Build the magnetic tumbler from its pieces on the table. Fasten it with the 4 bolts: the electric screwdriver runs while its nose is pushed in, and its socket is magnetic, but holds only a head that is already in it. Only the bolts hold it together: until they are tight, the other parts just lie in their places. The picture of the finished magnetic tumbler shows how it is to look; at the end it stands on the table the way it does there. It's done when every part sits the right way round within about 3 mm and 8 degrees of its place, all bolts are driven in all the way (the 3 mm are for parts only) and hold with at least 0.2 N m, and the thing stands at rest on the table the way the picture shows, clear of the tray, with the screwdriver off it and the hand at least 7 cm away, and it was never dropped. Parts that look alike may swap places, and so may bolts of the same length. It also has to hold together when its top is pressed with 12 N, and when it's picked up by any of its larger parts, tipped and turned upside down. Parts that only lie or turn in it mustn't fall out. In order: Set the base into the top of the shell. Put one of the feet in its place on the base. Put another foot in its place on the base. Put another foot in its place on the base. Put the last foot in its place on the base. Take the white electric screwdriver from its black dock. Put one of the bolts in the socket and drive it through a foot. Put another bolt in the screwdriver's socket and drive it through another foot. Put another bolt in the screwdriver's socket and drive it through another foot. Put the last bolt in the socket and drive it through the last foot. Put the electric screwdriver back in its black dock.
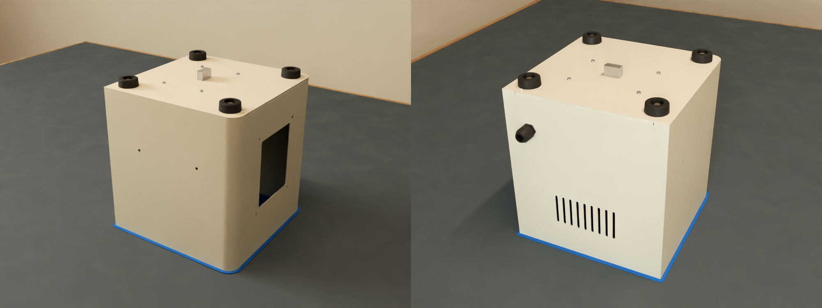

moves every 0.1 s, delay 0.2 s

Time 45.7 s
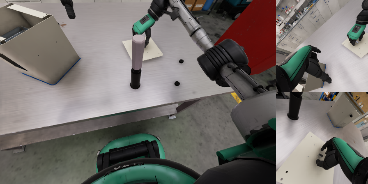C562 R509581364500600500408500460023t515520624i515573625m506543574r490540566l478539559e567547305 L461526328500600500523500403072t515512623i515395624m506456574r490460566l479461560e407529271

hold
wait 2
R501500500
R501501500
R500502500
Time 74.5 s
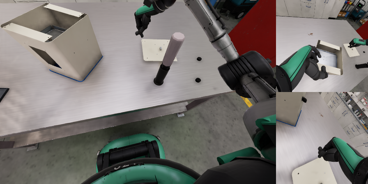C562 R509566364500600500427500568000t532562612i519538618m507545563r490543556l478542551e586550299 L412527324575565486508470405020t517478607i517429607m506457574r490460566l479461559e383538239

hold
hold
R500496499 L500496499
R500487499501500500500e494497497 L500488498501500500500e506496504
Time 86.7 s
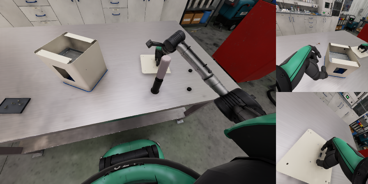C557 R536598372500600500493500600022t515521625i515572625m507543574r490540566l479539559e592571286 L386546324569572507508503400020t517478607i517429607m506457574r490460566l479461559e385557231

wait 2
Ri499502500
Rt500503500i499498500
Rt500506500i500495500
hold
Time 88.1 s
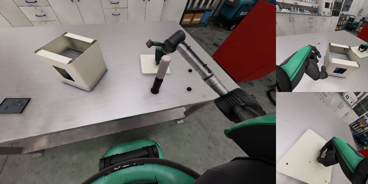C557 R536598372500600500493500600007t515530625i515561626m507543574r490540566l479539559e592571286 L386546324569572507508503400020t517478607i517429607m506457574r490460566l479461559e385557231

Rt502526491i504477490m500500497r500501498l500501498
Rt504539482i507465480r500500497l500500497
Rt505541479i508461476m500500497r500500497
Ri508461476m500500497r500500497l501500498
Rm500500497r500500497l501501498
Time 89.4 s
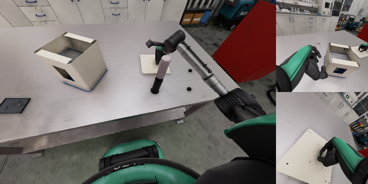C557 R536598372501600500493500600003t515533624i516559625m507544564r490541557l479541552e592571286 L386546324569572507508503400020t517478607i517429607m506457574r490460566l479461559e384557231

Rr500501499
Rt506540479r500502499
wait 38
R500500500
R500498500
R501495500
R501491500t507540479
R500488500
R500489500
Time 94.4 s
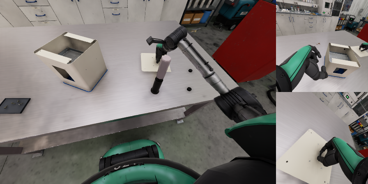C557 R536595372501600500493501600004t517533624i516559625m507545563r490543556l478542551e592570286 L386546323569572507508503400020t517478607i517429607m506457574r490460566l479461559e384557231

hold
hold
hold
hold
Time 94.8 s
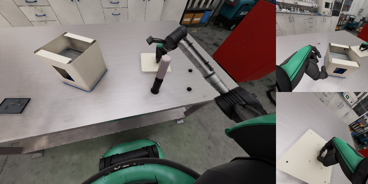C557 R536595372501600500493501600004t517533624i516559625m507545563r490543556l478542551e592570286 L386546323569572507508503400020t517478607i517429607m506457574r490460566l479461559e384557231

hold
hold
hold
Rt504540479
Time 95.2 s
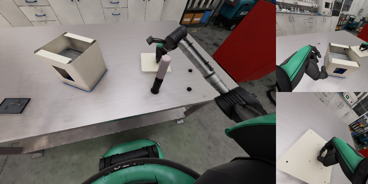C557 R536595372501600500493501600004t517533624i516559625m507545563r490543556l478542551e592570286 L386546323569572507508503400020t517478607i517429607m506457574r490460566l479461559e384557231

hold
hold
hold
hold
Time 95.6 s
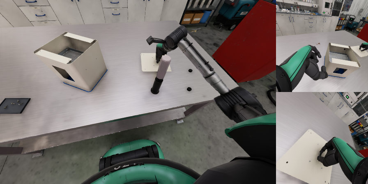C557 R536595372501600500493501600004t516533624i516559625m507545563r490543556l478542551e592570286 L386546324569572507508503400020t517478607i517429607m506457574r490460566l479461559e384557231

hold
hold
hold
hold
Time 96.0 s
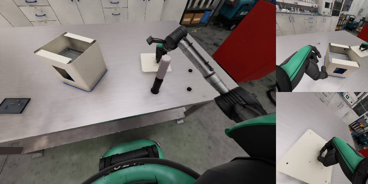C557 R536595372501600500493501600004t516533624i516559625m507545563r490543556l478542551e592570286 L386546324569572507508503400020t517478607i517429607m506457574r490460566l479461559e384557231

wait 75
Rt505540478
hold
hold
hold
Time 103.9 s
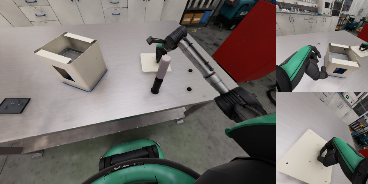C557 R536595372501600500493501600004t516533624i516559625m507545563r490543556l478542551e592570286 L386546324569572507508503400020t517478607i517429607m506457574r490460566l479461559e384557231

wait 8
R500495500
R500492500
R499488499
R499485499500499500500
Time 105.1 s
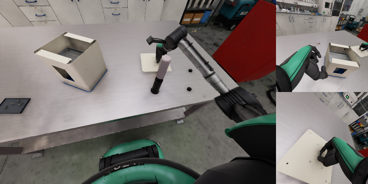C557 R536594372501600500493501600004t515534624i516559625m507545563r490543556l478542551e592570286 L386546324569572507508503400020t517478607i517429607m506457574r490460566l479461559e384557231

R498480500501498500500
R496476501501497500500
R493473501500495500500
R490469501500494500500
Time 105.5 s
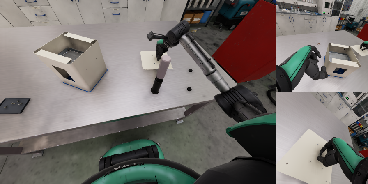C557 R535588372501600500491500600004t515534624i516559625m507545563r490543556l478542551e592568289 L386546324569572507508503400020t517478607i517429607m506457574r490460566l479461559e384557231

R487465502500493500500
R484463503500491500500
R479461503500490500500
R474461504500489500500
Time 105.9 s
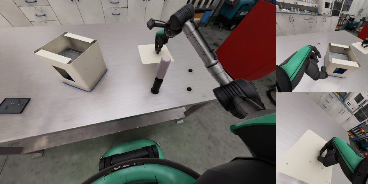C557 R529573373501600500479500598004t515534624i516559625m507545563r490543556l478542551e587563295 L386546324569572507508503400020t517478607i517429607m506457574r490460566l479461559e384557231

R470463504500488501500
R468465503500487501500t506539479
R467468500500487500500
R466470498501487500500
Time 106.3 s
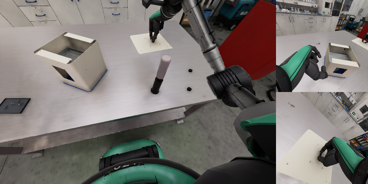C557 R519560375500600500465500594004t515534624i516559625m507545563r490543556l478542551e577556303 L386546324569572507508503400020t517478607i517429607m506457574r490460566l479461559e384557231

R464473498501486500500
R462475499500486500500
R460477498500487501500
R460478496501487501500
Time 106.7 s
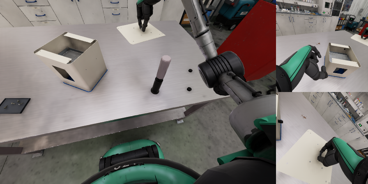C557 R504549375501600500446501584004t516533624i516559625m507545563r490543556l478542551e565548308 L386546324569572507508503400020t517478607i517429607m506457574r490460566l479461559e384557231

R459480494501487501500
R459482492501487500500
R458485490500487500500
R458487489500487501500
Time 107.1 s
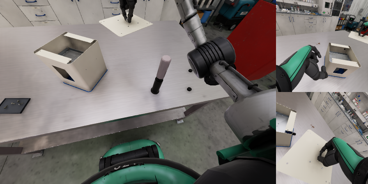C557 R484540372501600500429501570004t516533624i516559625m507545563r490543556l478542551e552540310 L386546324569572507508503400020t517478607i517429607m506457574r490460566l479461559e385557231

R458490488501487501500
R458492487501487500500
R459494485500487500500
R459496482500488501500e479484495
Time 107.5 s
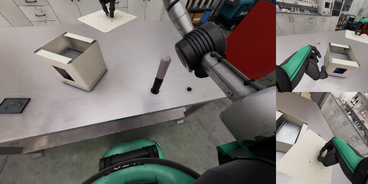C557 R468537368501600500418501557004t516533624i516559625m507545563r490543556l478542551e539533309 L386546324569572507508503400020t517478607i517429607m506457574r490460566l479461559e385557231

R459499480501490501500e485482495
R461501480501492501500e485481494
R464502479500493501500e485484494
R468505480500494500500e487489495
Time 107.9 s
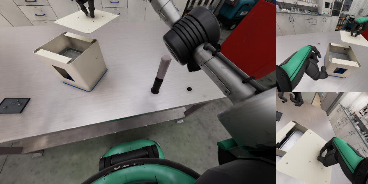C557 R450537361501600500409500542004t516534624i516559625m507545563r490543556l478542551e531525306 L386546324569572507507503400020t517478607i517429607m506457574r490460566l479461559e385557231

R472508482500496500500e490492496
R476507483500497501500e492492495
R481506484e495494496
R485506485500499501500
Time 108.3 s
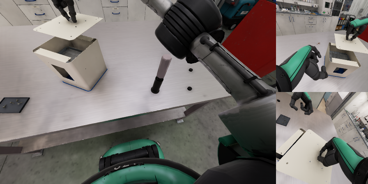C558 R435541351501600500406501534003t516534624i516559625m507545563r490543556l478542551e526521303 L386546323569572507508503400020t517478607i517429607m506457574r490460566l479461559e385557231

R490509489e499501500
R493507494
R498504497e502498501
R500501498
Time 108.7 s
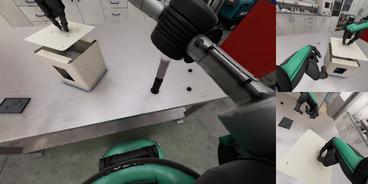C557 R430545347500600500406500533003t516534624i516559625m507545563r490543556l478542551e525521303 L386546323569572507508503400020t517478607i517429607m506457574r490460566l479461559e385557231

R501499498e502495500
R500500498
hold
hold
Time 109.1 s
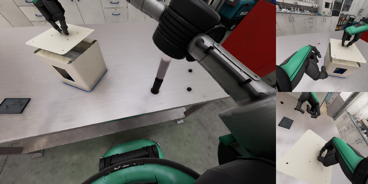C557 R429547347500600500406500533003t516534624i516559625m507545563r490543556l478542551e525520304 L386547324569572507507503400020t517478607i517429607m506457574r490460566l479461559e385557231

hold
R501497499
hold
hold
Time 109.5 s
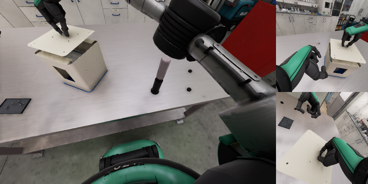C557 R429547347500600500406500533003t516534624i516559625m507545563r490543556l478542551e525521304 L386547324569572507508503400020t517478607i517429607m506457574r490460566l479461559e385557231

hold
hold
hold
hold
hold
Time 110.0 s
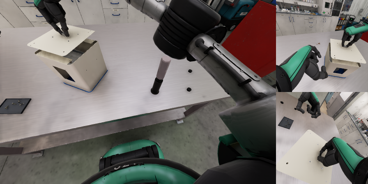C557 R429547347500600500406500533003t516534624i516559625m507545563r490543556l478542551e525521304 L386547324569572507508503400020t517478607i517429607m506457574r490460566l479461559e385557231

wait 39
Rt505539479
hold
hold
hold
hold
hold
hold
hold
hold
hold
R501498499
R501499499e503496501
R500501499500500501500
R500503499499500502500e505499502
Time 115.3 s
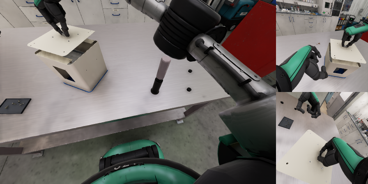C557 R429547347500600500406500533003t516534624i516559625m507545563r490543556l478542551e526520304 L386547324569572507508503400020t517478607i517429607m506457574r490460566l479461559e385557231

R500504499
R501505498500500502500e506500503
R501507498
R501507499499499501500e506500503
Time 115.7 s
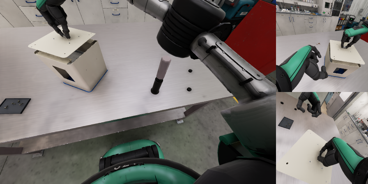C557 R429550346498600499406498533003t516534624i516559625m507545563r490543556l478542551e528520305 L386547324569572507508503400020t517478607i517429607m506457574r490460566l479461559e385557231

R501506499499499501500
R500504500e503498501
R500500500
hold
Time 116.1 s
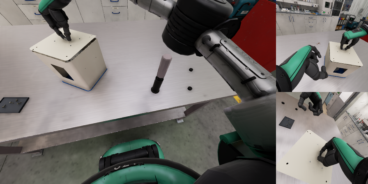C558 R429553346496600498405497532003t516534624i516559625m507545563r490543556l478542551e530519305 L386545323569572507508503400020t517478607i517429607m506457574r490460566l479461559e385557231

R501499498e501497499
hold
hold
hold
